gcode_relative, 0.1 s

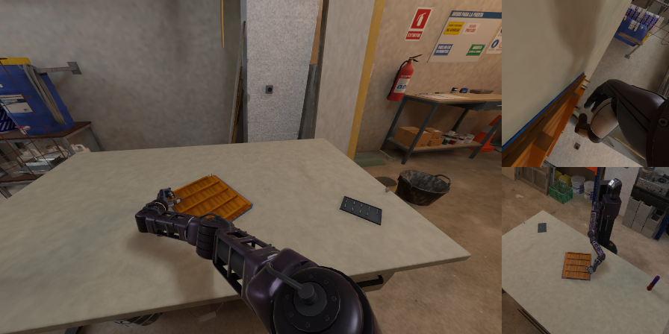R 682 -342 41, 2 -94 -33, 100 3 -3, 5, tips 15 27 90, 15 52 91, 5 37 62, -8 34 55, -18 33 50. Base. Head -54 33. Camera 104 -74 550, 49 -68 -54, -81 -58 0

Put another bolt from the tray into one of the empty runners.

G91 G1 X-0.8 Y-1.0 Z6.2 A0.6 B0.1 C-0.5 S4.2
